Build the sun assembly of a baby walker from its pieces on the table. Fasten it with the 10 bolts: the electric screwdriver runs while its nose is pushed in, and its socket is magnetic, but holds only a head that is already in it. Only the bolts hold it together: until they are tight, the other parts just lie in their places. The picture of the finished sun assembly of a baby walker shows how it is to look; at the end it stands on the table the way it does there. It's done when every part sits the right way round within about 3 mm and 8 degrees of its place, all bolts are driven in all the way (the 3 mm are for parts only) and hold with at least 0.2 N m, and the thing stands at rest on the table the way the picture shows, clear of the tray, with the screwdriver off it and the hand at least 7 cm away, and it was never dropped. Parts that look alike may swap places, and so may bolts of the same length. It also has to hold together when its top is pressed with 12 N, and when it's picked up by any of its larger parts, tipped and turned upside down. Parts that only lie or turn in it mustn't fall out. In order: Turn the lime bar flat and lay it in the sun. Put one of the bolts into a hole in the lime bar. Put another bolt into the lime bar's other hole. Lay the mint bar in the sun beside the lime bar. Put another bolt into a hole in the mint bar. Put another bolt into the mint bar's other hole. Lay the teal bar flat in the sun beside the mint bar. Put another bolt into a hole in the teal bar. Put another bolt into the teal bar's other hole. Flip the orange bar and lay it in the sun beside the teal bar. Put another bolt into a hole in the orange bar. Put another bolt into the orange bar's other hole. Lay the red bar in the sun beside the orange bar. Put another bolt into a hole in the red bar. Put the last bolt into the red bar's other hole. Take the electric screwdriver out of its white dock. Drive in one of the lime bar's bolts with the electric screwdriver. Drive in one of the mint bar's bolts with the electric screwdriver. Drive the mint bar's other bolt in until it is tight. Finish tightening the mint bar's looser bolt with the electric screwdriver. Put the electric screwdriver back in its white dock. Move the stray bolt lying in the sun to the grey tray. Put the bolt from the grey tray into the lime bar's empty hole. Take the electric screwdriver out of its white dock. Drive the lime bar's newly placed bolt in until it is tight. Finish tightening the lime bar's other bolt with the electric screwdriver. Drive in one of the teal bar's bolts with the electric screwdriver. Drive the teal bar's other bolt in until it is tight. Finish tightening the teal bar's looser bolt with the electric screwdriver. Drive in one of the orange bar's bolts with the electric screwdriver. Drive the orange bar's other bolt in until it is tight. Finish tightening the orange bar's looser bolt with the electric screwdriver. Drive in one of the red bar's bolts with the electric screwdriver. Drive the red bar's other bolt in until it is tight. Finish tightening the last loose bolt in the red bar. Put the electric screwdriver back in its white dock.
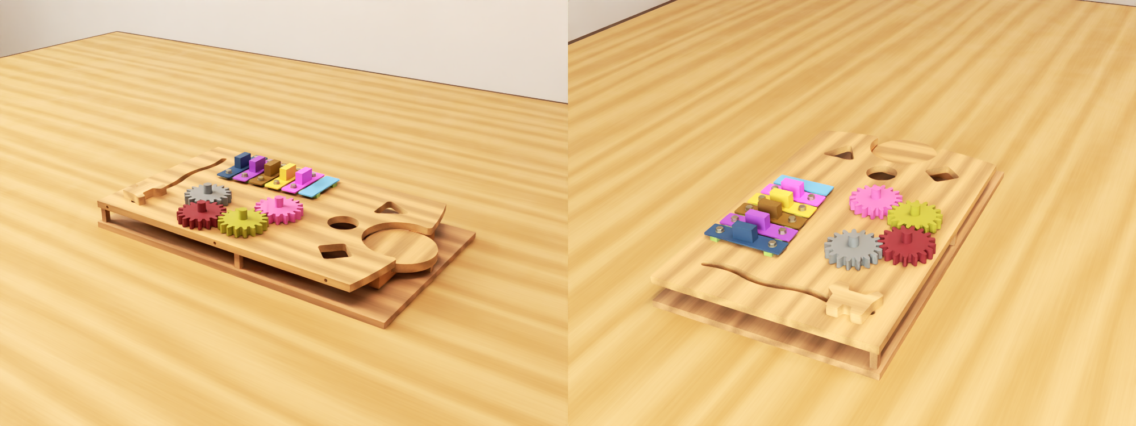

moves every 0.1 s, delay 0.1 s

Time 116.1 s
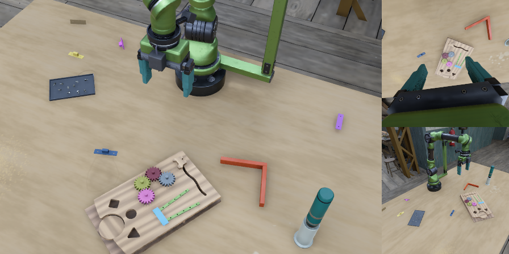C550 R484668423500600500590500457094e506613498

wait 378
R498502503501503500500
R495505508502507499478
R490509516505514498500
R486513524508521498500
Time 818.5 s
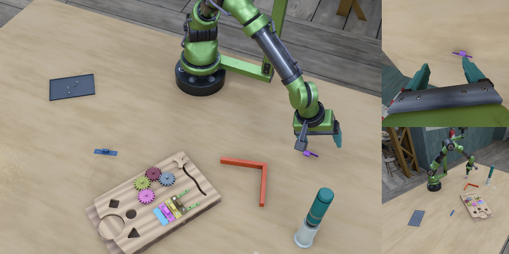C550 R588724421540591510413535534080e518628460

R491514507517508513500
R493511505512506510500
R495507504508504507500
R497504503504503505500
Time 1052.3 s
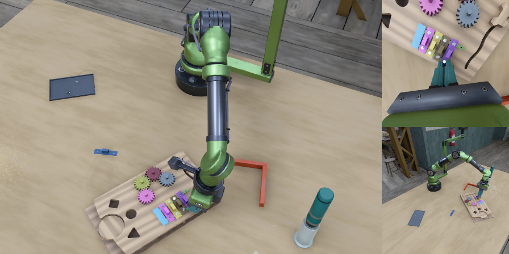C550 R499735379479598507531500595006e512643445

hold
R499501500
R499502500
R500502500
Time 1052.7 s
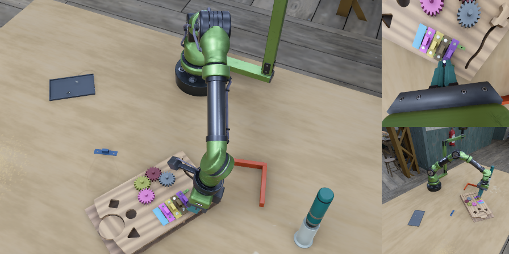C550 R499735379479597507531500595006e512643445

hold
R500502500
hold
hold
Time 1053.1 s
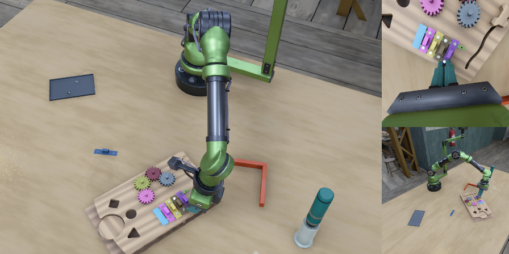C550 R499735379479597507531500595006e512643445

hold
hold
hold
hold
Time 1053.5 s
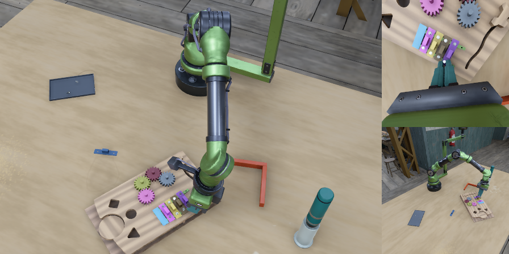C550 R499735379479597507531500595006e512643445

hold
hold
hold
hold
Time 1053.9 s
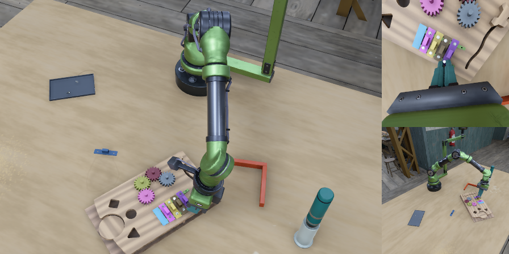C550 R499735379479597507531500595006e512643445

hold
hold
hold
hold
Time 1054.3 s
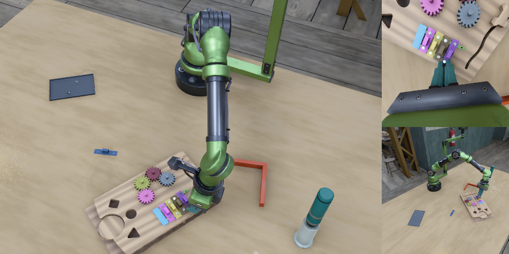C550 R499735379479597507531500595006e512643445

hold
hold
hold
hold
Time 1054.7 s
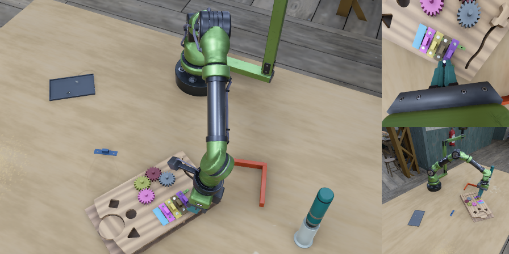C550 R499735379479597507531500595006e512643445

hold
hold
hold
hold
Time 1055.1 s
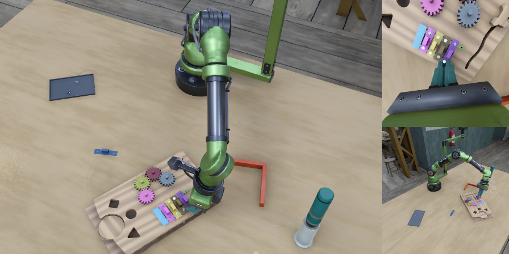C550 R499735379479597507531500595006e512643445

hold
R500500501
R500499501
hold
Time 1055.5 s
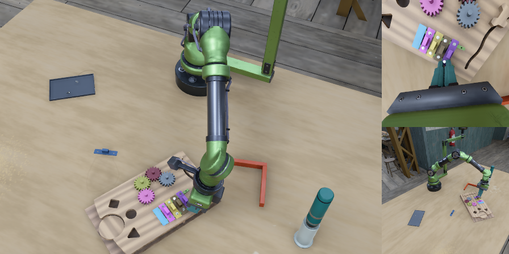C550 R499735379479597507531500595006e512643445

R500500500
R501501500
R501502500
R501502500
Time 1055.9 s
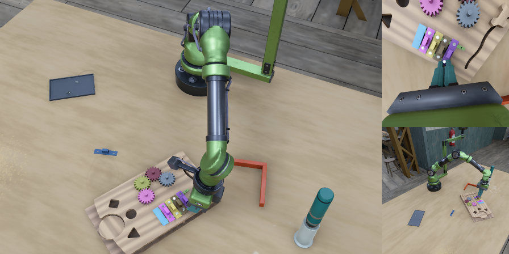C550 R499735379479598507531500595006e512643445

hold
R500501501
hold
R500500500
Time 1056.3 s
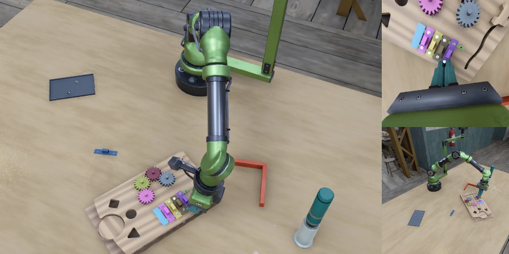C550 R500736379479598506531500595006e512643445

hold
hold
hold
hold
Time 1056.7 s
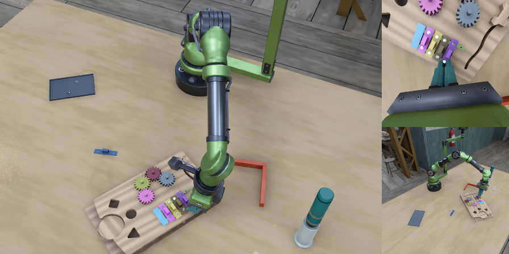C550 R500736379479598507531500595006e512643445

hold
hold
hold
hold
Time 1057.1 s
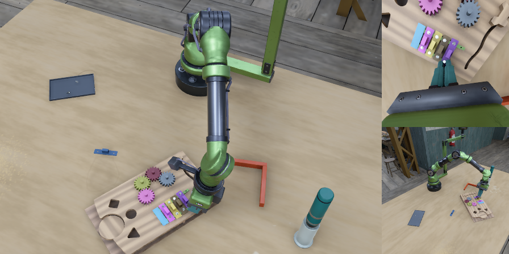C550 R500736379479598507531500595006e512643445

hold
hold
hold
hold
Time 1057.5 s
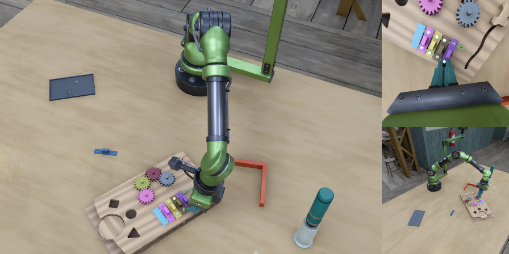C550 R500736379479598507531500595006e512643445

hold
hold
hold
hold
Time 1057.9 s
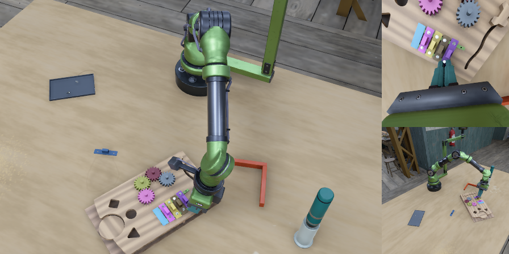C550 R500736379479598507531500595006e512643445

hold
R500500500500500500514
R500500500500500500504
hold
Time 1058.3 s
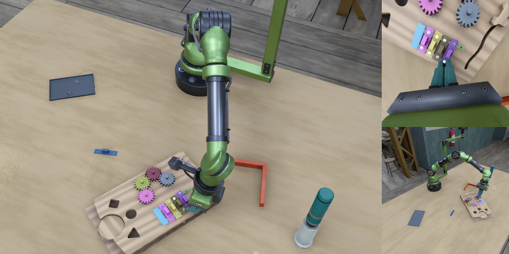C550 R500736379479598507531500595006e512643445

hold
hold
hold
hold
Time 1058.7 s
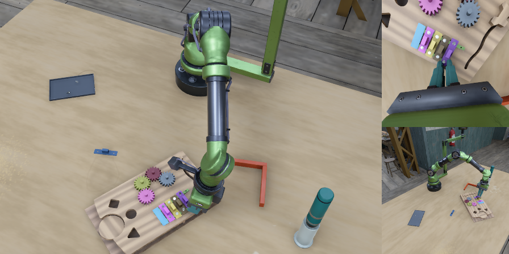C550 R500736379479598507531500595010e512643445

hold
hold
hold
hold
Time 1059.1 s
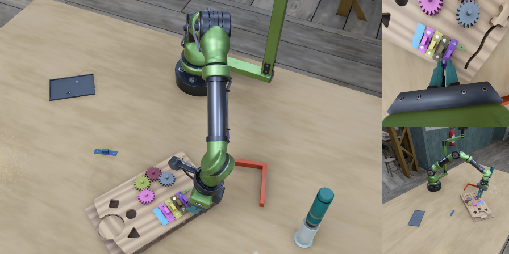C550 R500736379479598507531500595010e512643445

hold
hold
hold
hold
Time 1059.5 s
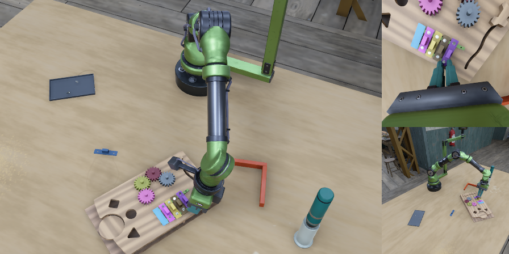C550 R500736379479598507531500595010e512643445

hold
hold
hold
hold
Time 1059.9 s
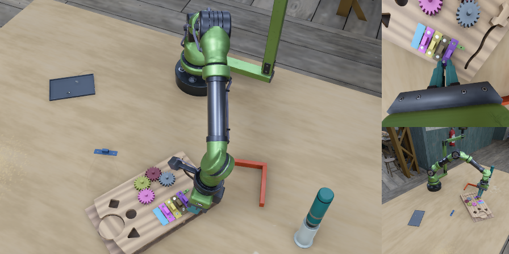C550 R500736379479598507531500595010e512643445

hold
hold
hold
hold
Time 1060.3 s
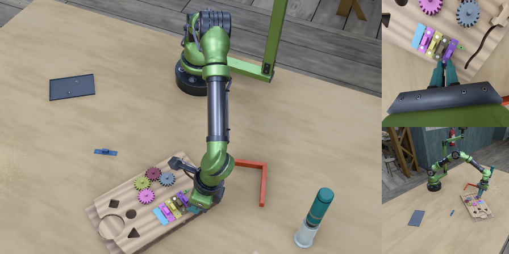C550 R500736379479598507531500595010e512643445

hold
hold
hold
hold
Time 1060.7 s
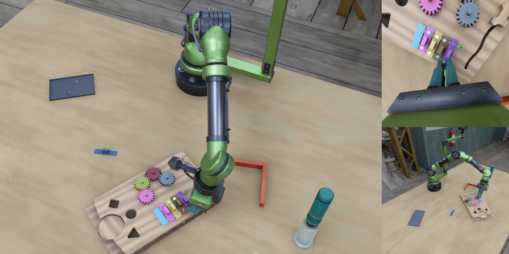C550 R500736379479598507531500595010e512643445

hold
hold
hold
hold
